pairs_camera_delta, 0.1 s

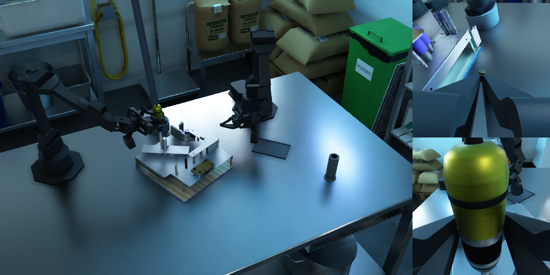R -179 -75 1807, 78 -13 61, 58 50 -64, 34. L 71 -52 2010, -86 25 44, 37 -28 89, 2. Camera 1308, -1 -78 -63

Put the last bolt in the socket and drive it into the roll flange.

R: position x=+0 y=+0 z=+0 rotation rx=+0.1 ry=+0.1 rz=+0.0 grip=-5 | L: position x=-6 y=-4 z=-9 rotation rx=+3.9 ry=-4.3 rz=-0.4 grip=-2
